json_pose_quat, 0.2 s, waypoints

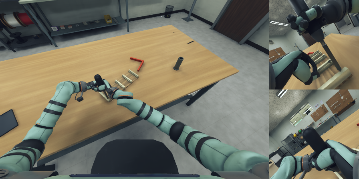R 440 230 170, -7 99 -9, 100 7 -3, 0, tips 11 36 100, 17 32 101, 3 24 97. L 494 206 58, 9 -47 -88, -66 64 -40, 0, tips 15 -35 90, 16 -44 91, 5 -36 58. Base. Head 0 48. Camera 145 2 579, 55 0 -83, 0 -100 0
{"right": {"position": [0.440, 0.230, 0.170], "rotation": [0.500, -0.513, -0.533, -0.450], "gripper": 0.000, "thumb": [0.011, 0.036, 0.100], "index": [0.017, 0.032, 0.101], "middle": [0.003, 0.024, 0.097]}, "left": {"position": [0.494, 0.206, 0.058], "rotation": [0.045, 0.351, -0.904, 0.241], "gripper": 0.000, "thumb": [0.015, -0.035, 0.090], "index": [0.016, -0.044, 0.091], "middle": [0.005, -0.036, 0.058]}, "base": [0.000, 0.000, 0.000], "head": [0.001, 0.838]}

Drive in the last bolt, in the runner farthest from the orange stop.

{"right": {"position": [0.439, 0.228, 0.168], "rotation": [0.499, -0.514, -0.534, -0.449], "thumb": [0.021, 0.052, 0.093], "index": [0.007, 0.012, 0.084], "middle": [0.002, 0.022, 0.095]}, "left": {"thumb": [0.015, -0.036, 0.089], "index": [0.017, -0.042, 0.090]}}
